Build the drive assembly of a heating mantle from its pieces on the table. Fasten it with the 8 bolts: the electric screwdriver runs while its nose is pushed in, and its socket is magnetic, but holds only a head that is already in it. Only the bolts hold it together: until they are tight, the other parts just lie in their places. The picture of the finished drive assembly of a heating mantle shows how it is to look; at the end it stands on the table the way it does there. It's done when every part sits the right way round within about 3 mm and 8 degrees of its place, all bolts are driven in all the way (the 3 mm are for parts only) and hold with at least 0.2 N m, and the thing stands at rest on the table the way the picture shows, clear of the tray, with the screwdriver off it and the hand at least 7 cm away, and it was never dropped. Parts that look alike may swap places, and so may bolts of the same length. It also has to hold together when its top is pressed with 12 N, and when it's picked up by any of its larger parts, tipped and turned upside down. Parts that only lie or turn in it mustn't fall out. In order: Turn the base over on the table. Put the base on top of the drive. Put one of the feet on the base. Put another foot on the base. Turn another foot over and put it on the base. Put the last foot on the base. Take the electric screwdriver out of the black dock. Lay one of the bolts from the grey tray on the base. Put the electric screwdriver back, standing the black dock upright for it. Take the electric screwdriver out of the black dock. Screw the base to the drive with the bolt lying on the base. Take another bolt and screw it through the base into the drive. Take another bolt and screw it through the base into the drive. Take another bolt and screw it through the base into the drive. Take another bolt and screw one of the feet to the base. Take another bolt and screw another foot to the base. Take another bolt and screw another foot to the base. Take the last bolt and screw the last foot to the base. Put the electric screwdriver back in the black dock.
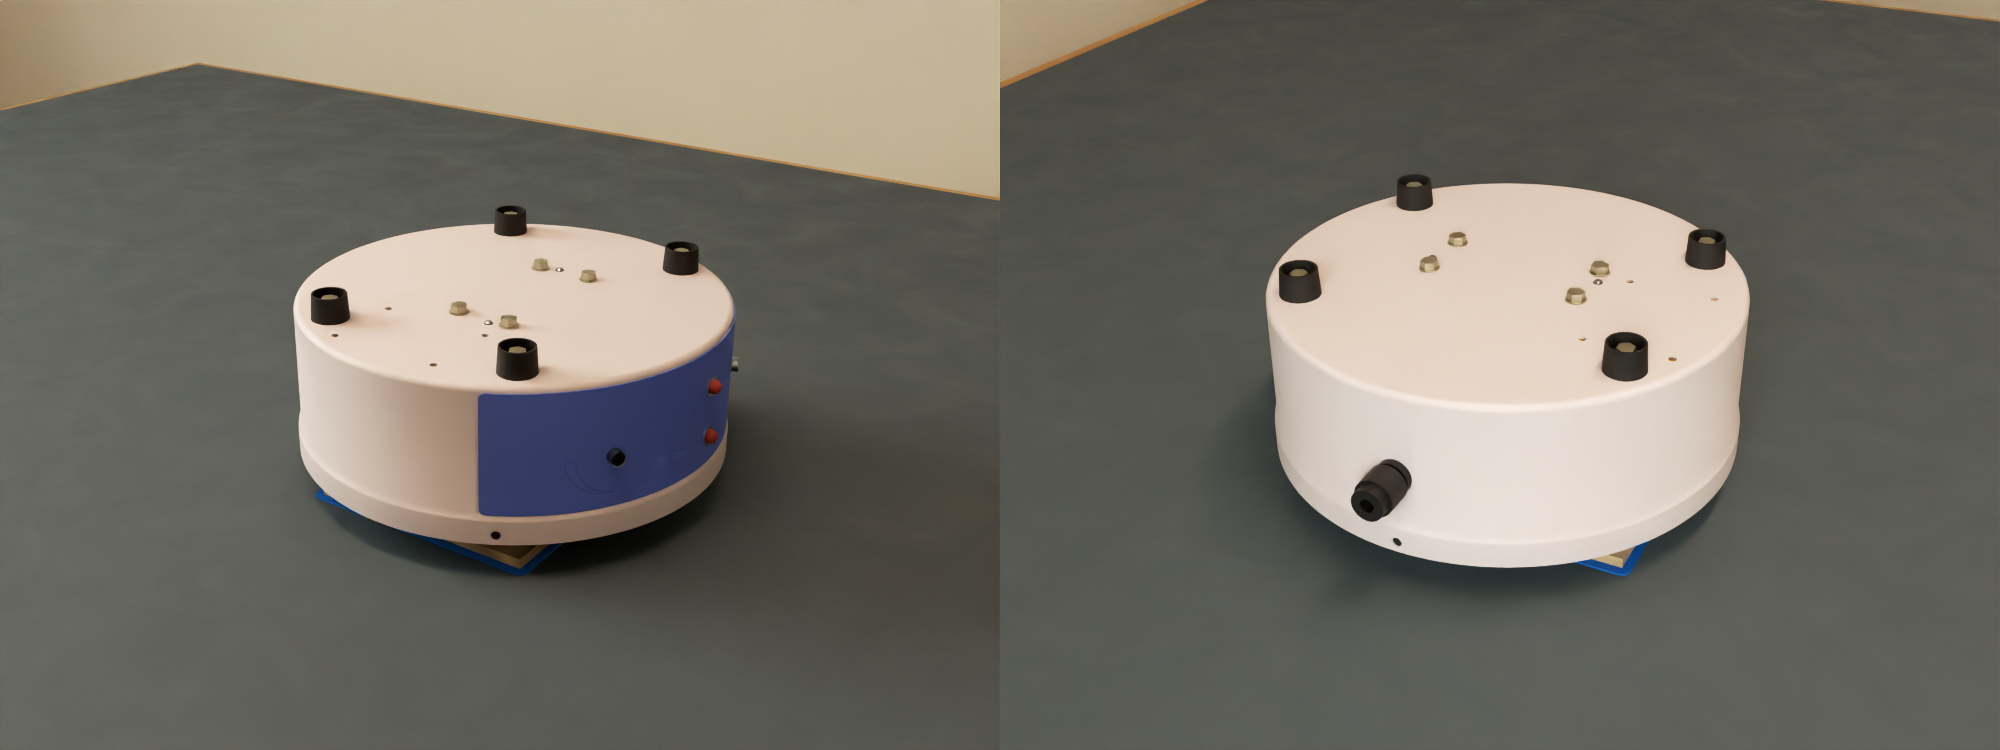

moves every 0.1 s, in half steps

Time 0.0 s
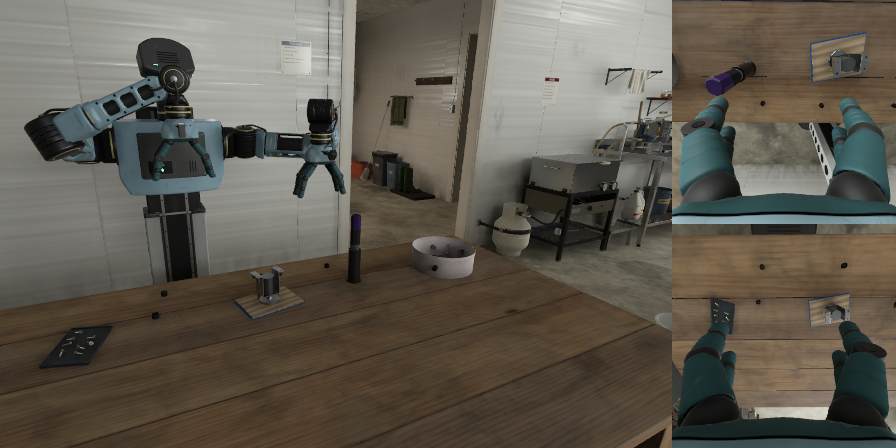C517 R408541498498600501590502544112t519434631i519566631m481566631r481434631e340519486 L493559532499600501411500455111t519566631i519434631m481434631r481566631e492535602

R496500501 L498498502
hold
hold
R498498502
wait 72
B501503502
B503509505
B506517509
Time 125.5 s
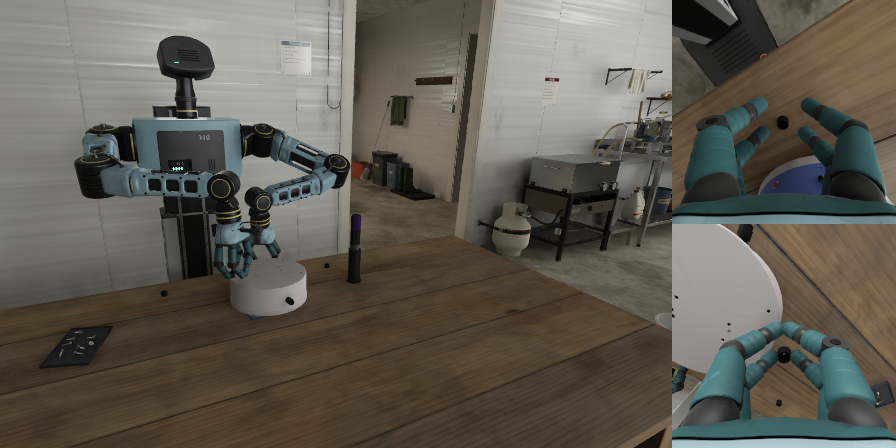C517 R443599482511599499469503405000t519493631i519506630m481514631r481486631e361542488 L446624549500599511600501494033t519525631i519475631m481475631r481525631e503554591

R577506511497436493500
R558518507497456495500
R538528503497476495500
R524528503
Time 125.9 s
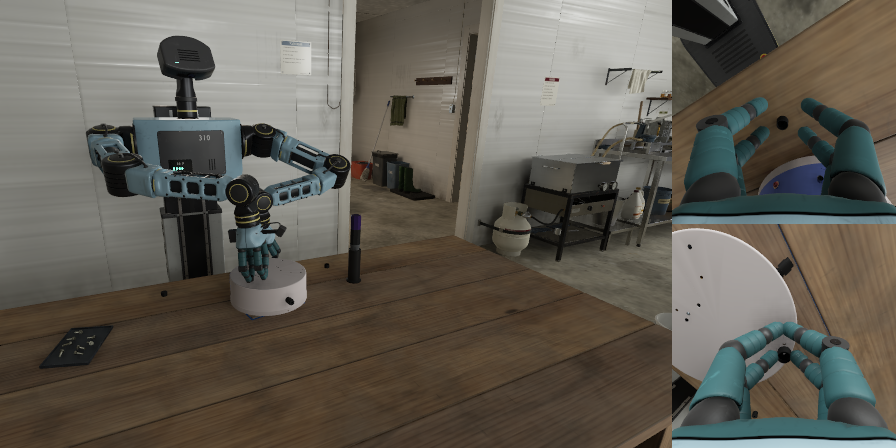C517 R453602483513599502494502400000t519493631i519506630m481514631r481486631e373542495 L446624549500599511600501494033t519525631i519475631m481475631r481525631e503554591

R510520502
hold
hold
hold
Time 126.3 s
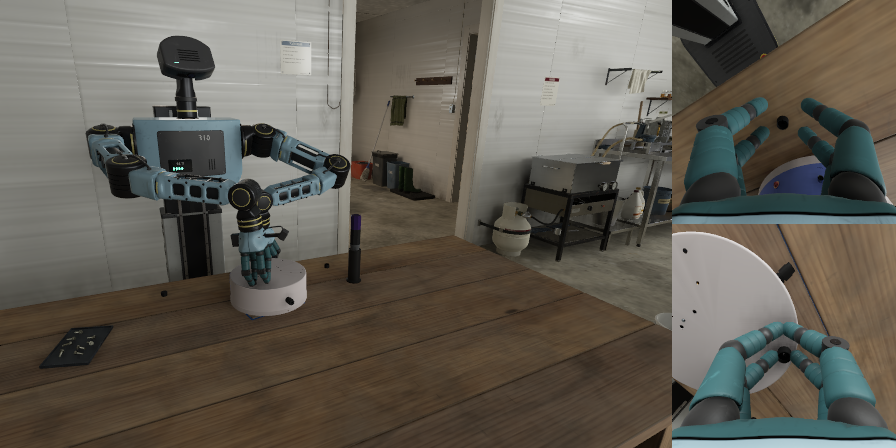C517 R455605483514599501495502400000t519493631i519506630m481514631r481486631e374543496 L446624549500599511600501494033t519525631i519475631m481475631r481525631e503554591

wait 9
R496500499
R492504498
R490506500
R492506500
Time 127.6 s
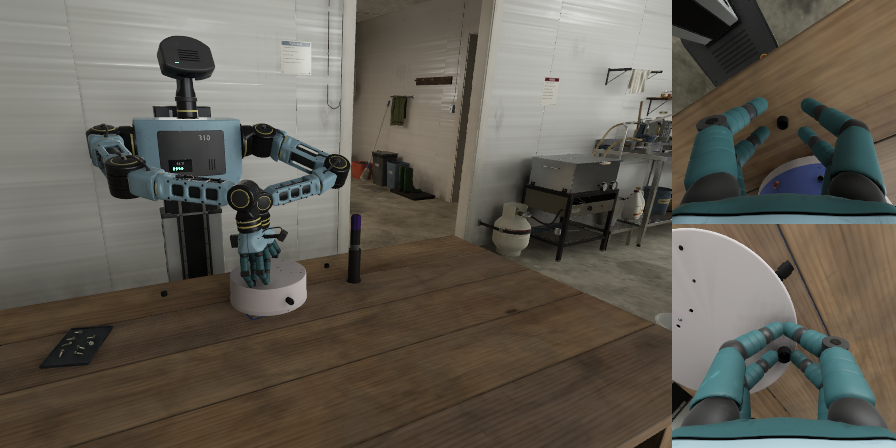C517 R454605483514599501495502400000t519493631i519506630m481514631r481486631e373544496 L446624549500599511600501494033t519525631i519475631m481475631r481525631e503554591

hold
hold
Rt500501499i500497498m500493497r500507497
Rt500494500i500505500m500499499r500501499
Rt500488501i500512501m500504500r500495500
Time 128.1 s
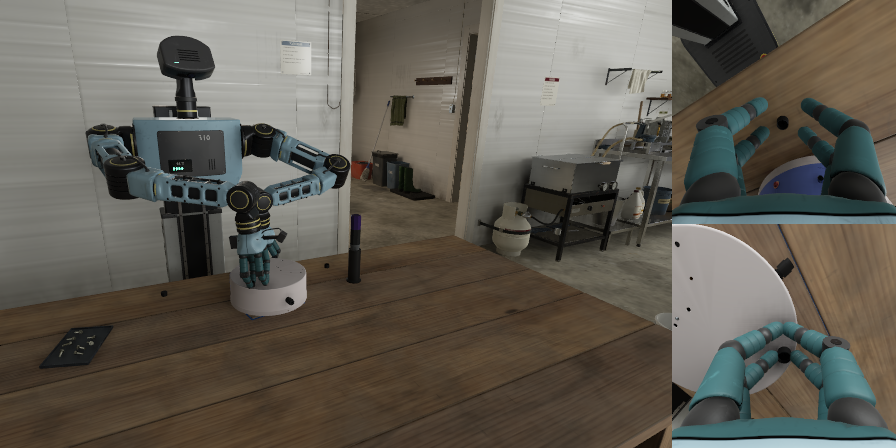C517 R454606483514599501495502400000t519492630i519506630m481515631r481486631e373544496 L446624549500599511600501494033t519525631i519475631m481475631r481525631e503554591

Rt500488501i500514501m500506500r500494500
Rm500506500r500494500
Rm500503500r500497500
hold
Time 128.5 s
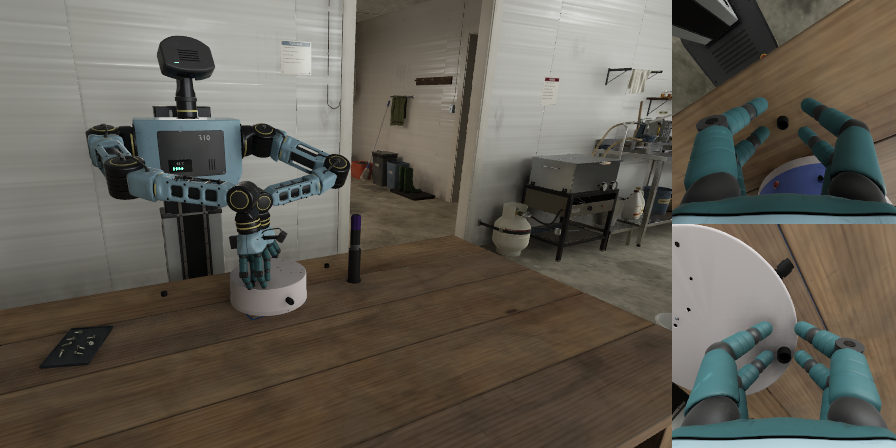C517 R454606483514599501495502400024t519480631i519520631m481520631r481480631e373544496 L446624549500599511600501494033t519525631i519475631m481475631r481525631e503554591

Rt500499500i500502500m500501500r500499500
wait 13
L496504501t500498500i500503499m500503499r500497499
L496514499t500495499i500508498m500509498r500491498
L494524499500500498500i500508498r500492498
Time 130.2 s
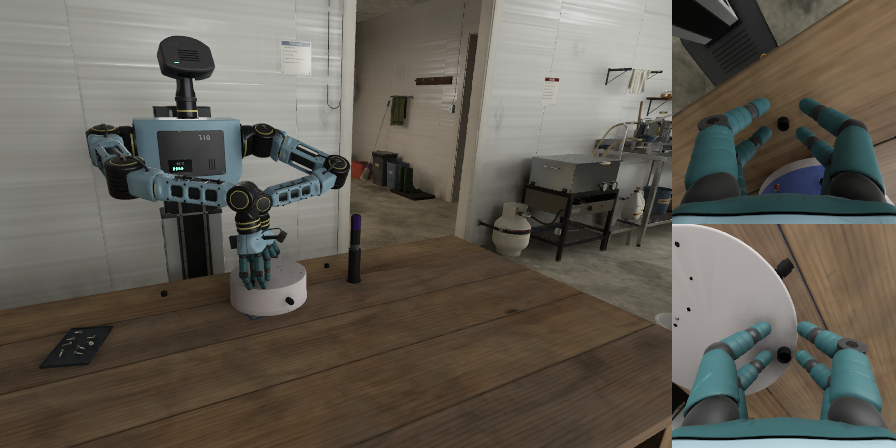C517 R454606483514599501495502400026t519479631i519521631m481521631r481479631e373544496 L446625549500599511600501494026t519522630i519479630m481479630r481520630e502555591

L496528499t500495499i500508498m500508498r500492498
L496526499i500505499m500505499r500495499
L496522499t500497499i500504499m500504499r500496499
L498514502t500497500i500504500m500504500r500496500
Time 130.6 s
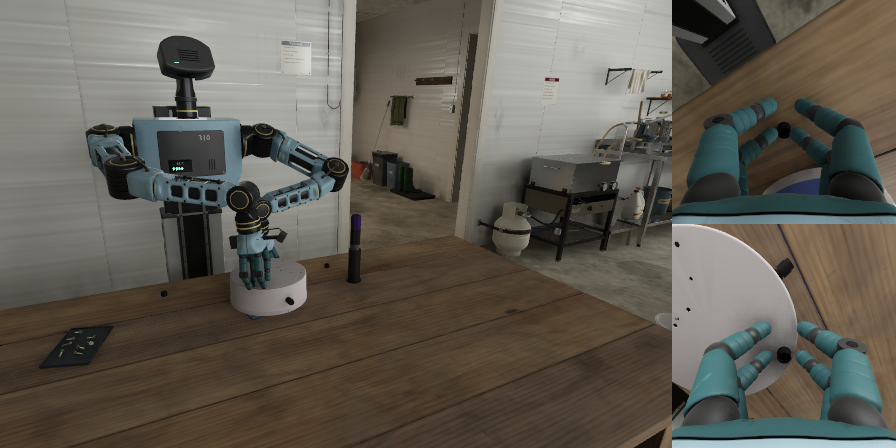C517 R454606483514599501495502400026t519479631i519521631m481521631r481479631e373544496 L445630549500599511600500494016t519518629i519485629m481485629r481515629e501557590

L498508502t500502501i500495502m500494502r500506502
L498502502m500493503r500507503
Li500494502m500493502r500507502
L498496500t500501501
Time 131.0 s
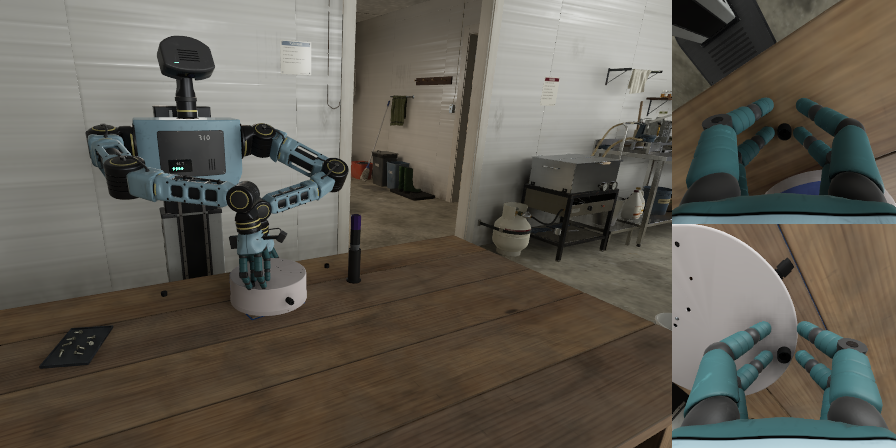C517 R454606483514599501495502400026t519479631i519521631m481521631r481479631e373544496 L445630549500599511600500494023t519520631i519481631m481480631r481520631e501557590

hold
L500500502
Lm500501500r500499500
L498500502
hold
Lt500494500i500505500m500506500r500494500
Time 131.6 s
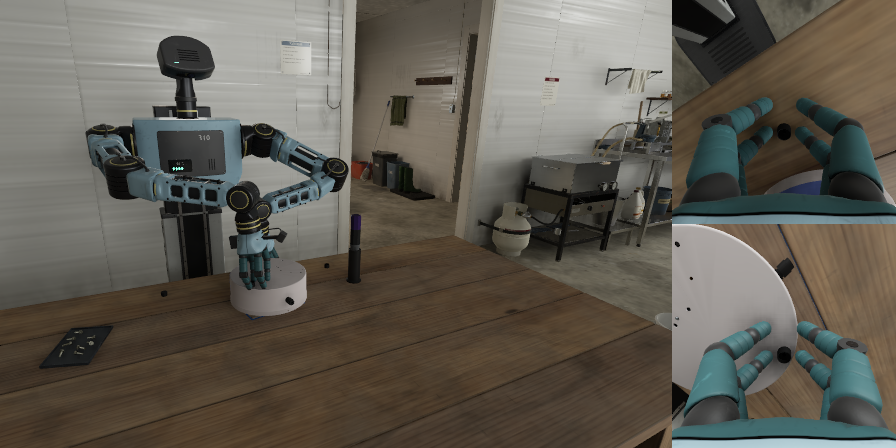C517 R454606483514599501495502400026t519479631i519521631m481521631r481479631e373544496 L445630549500599511600500494023t519520631i519480631m481479631r481521631e501557590

hold
Lt500494500i500505500m500506500
Lt500494500i500505500m500506500r500494500
Lt500494500i500505500m500506500r500494500
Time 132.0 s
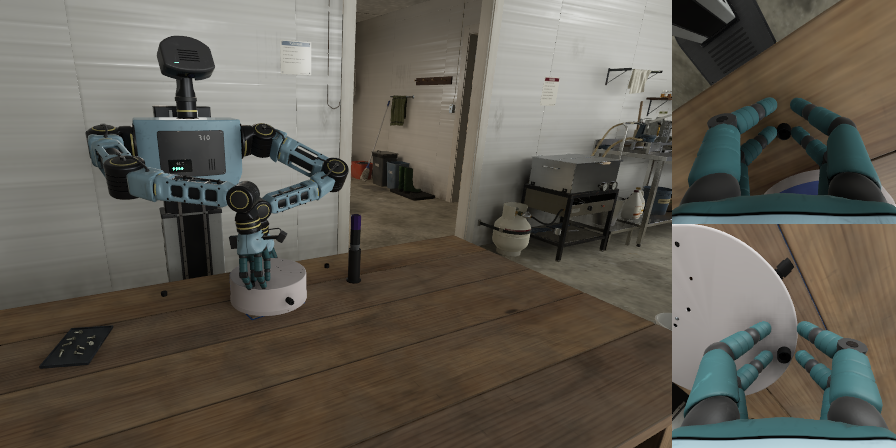C517 R454606483514599501495502400026t519479631i519521631m481521631r481479631e373544496 L445630549500599511600500494011t519513631i519486631m481485631r481516631e501557590

Lt500494500i500505500m500503500r500499500
Lt500494500i500505500m500501499
Lt500495500i500505500
Li500505500
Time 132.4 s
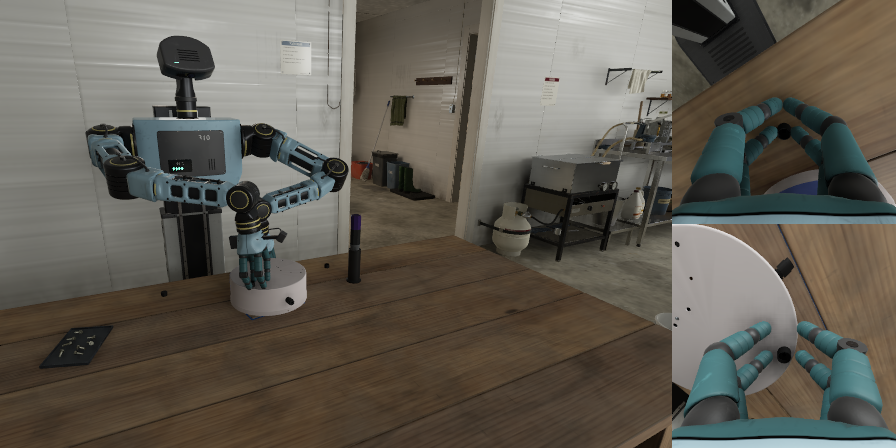C517 R454606483514599501495502400026t519479631i519521631m481521631r481479631e373544496 L445630549500599511600500494000t519506631i519491631m481485632r481515632e501557590

Lt500499499i500501499m500502499r500497499
L498498502t500496497i500505497m500508497r500492497
Lt500494497i500508496m500510497r500490497
Lm500510497r500490497
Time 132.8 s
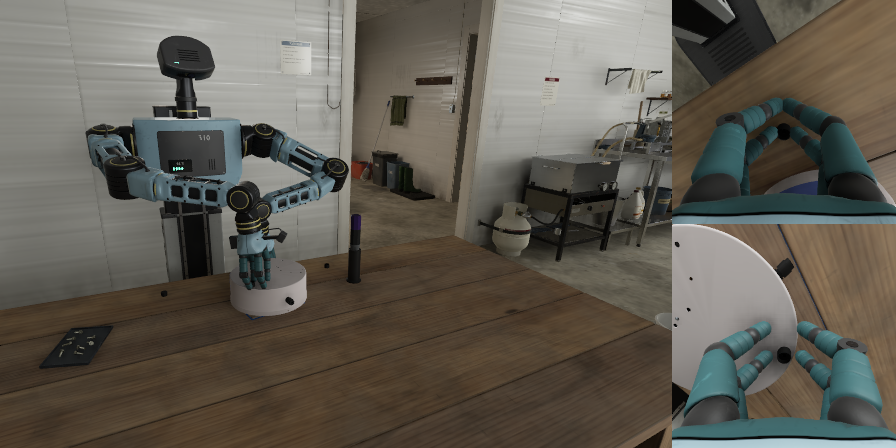C517 R454606483514599501495502400026t519479631i519521631m481521631r481479631e373544496 L445630549500599511600500494000t519505630i519492631m481486631r481514631e501557590

hold
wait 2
Le475564546
hold
hold
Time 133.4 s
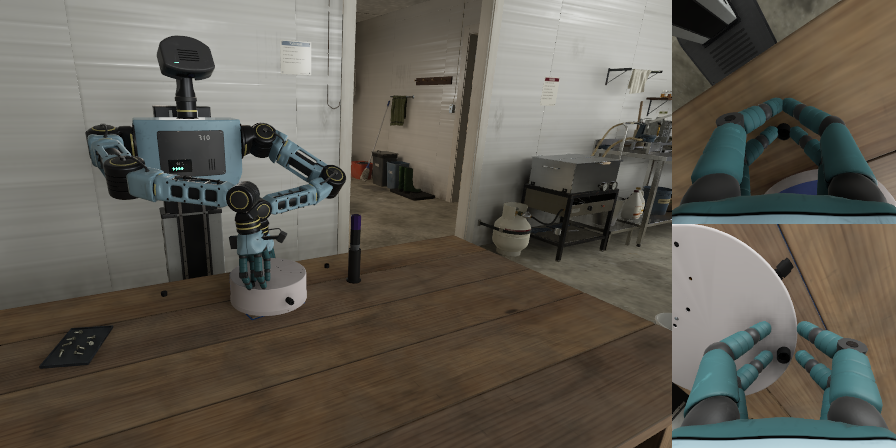C517 R454606483514599501495502400026t519479631i519521631m481521631r481479631e373544496 L445630549500599511600501494000t519504631i519492631m481486631r481514631e499564595

hold
L498500500
hold
hold
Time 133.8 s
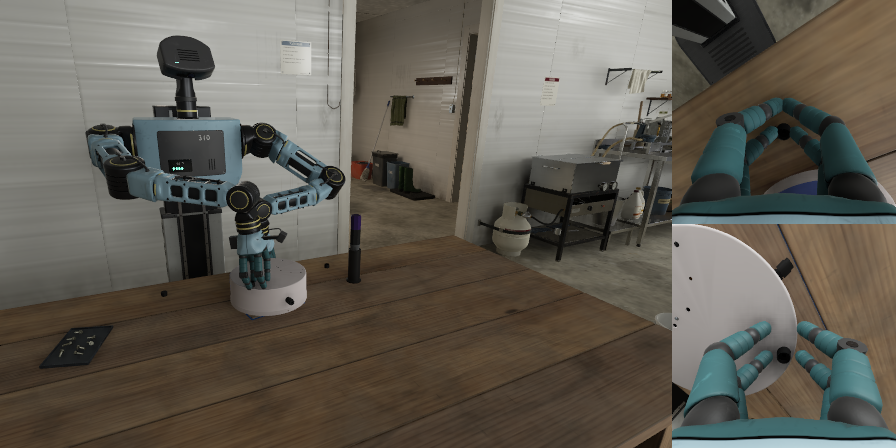C517 R454606482514599501494502400026t519479631i519521631m481521631r481479631e373544496 L445630549500599511600500494000t519504631i519492631m481486631r481514631e498565595

hold
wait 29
L498498502
R496490501 L498484502
R495480503 L498466502500498500500
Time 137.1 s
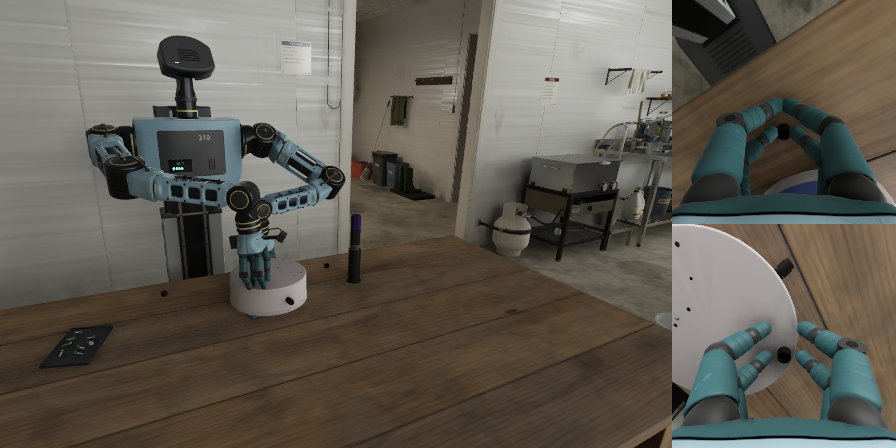C517 R454606483514599501495502400026t519479631i519521631m481521631r481479631e373544496 L445629549500599511600500494000t519504631i519492631m481486631r481514631e498565596

R497470504 L498440498500492500500
R497466504 L501422494500484500500
R491474504502510500500 L504406489500478500500
R482486507504524501500 L512400482500472500500
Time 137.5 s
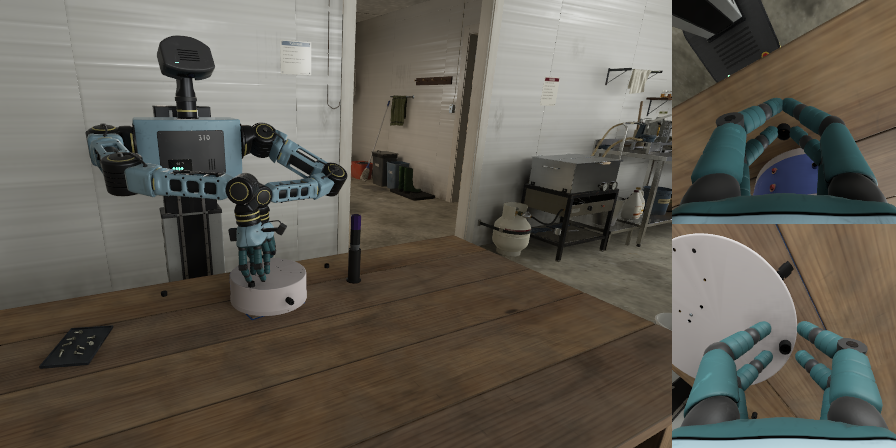C517 R453601483514599501493502400026t519479631i519521631m481521631r481479631e372542495 L446617548499599510600501502000t519504631i519492631m481486631r481514631e500562595

R469498512508544502500 L527406468500464500500
R456502516509562504500 L542422451500456500500
R447504522511576504500 L555444437502450500500
R444504524511584504500 L560466430502452500500
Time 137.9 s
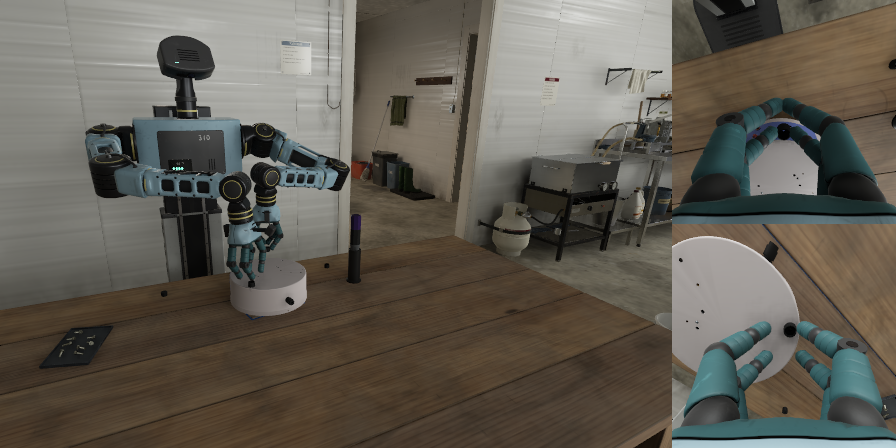C517 R447601486513599501460506408026t519479631i519521631m481521631r481479631e366542491 L452603540496599510596501527000t519504631i519492631m481486631r481514631e502557593

R442506525511588504500 L555492439502460498500
R440506525513590507500 L546510454500472498500
R438504525513592507500 L532524470
R440504527511592506500 L521530484
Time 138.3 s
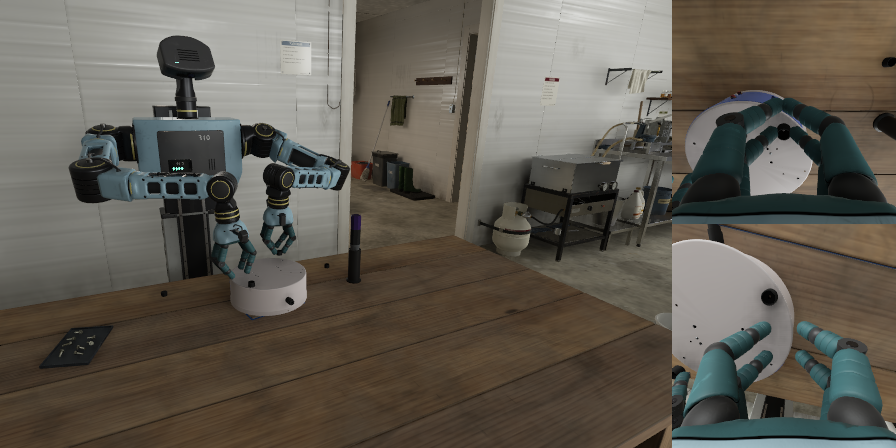C517 R438601491511599502418510443026t519479631i519521631m481521631r481479631e357544487 L461603531494599510589501545000t519504631i519492631m481486631r481514631e502557591

R440506527511590508500 L509522494
R438510527511590508500 L502510498
R438510527511590508500 L500502500
R439512529509590508500
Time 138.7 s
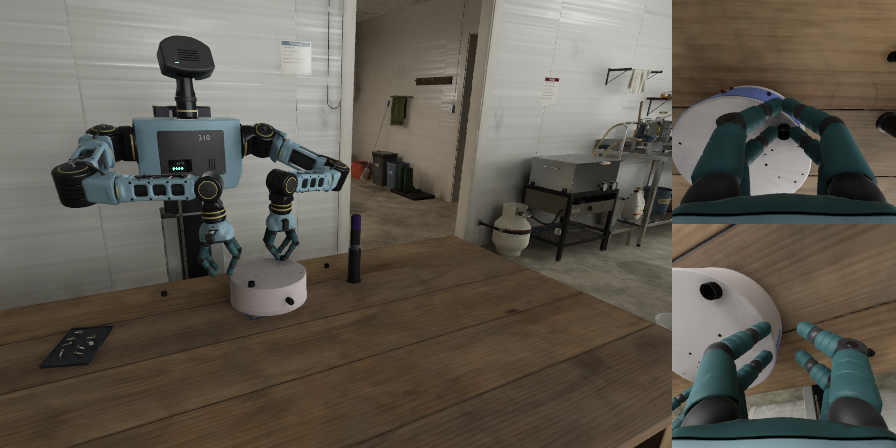C517 R428603495508600502400508496026t519479631i519521631m481521631r481479631e348547485 L463606530494599510589501545000t519504631i519492631m481486631r481514631e501557591

R441512531508590510500
R443512532508592510500t500499500
R443514530508592510500
R442514527506592509500t500499500i500501500m500501500r500499500
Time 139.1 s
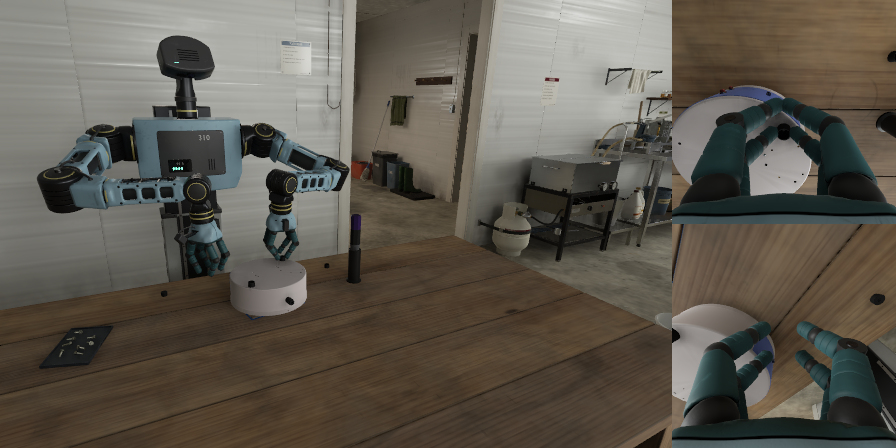C517 R419605500505600503413503550027t519479631i519521631m481521631r481479631e340550484 L463606530495599510589500545000t519504631i519492631m481486631r481514631e501557591

R440516527506590509500
R438516527506590509500t500499500
R438518527506590511500i500501500m500501500
R440520527506590511500t500499500i500501500m500501500r500499500
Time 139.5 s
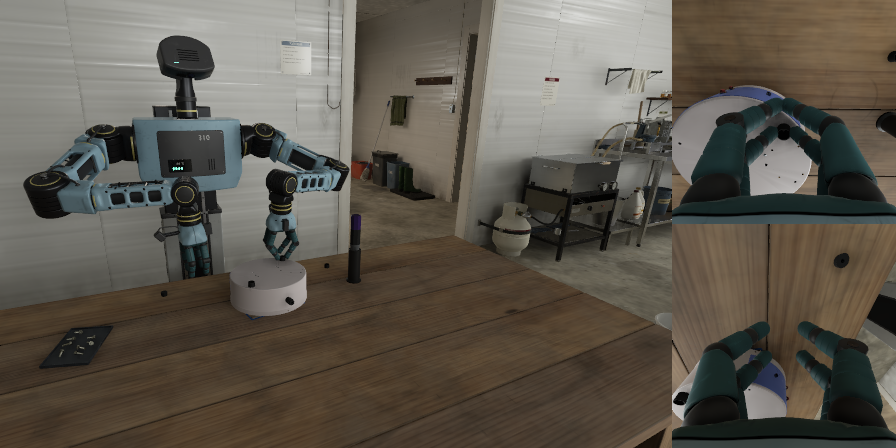C517 R410607504502600504447498585028t519478631i519522631m481522631r481478631e331554485 L463606530495599510589500545000t519504631i519492631m481486631r481514631e501557591

R442520527504590513500
R442520527504590513500t500499500i500501500m500501500r500499500
R440518527502590513500
R440518527502590511500t500499500i500501500m500501500r500499500
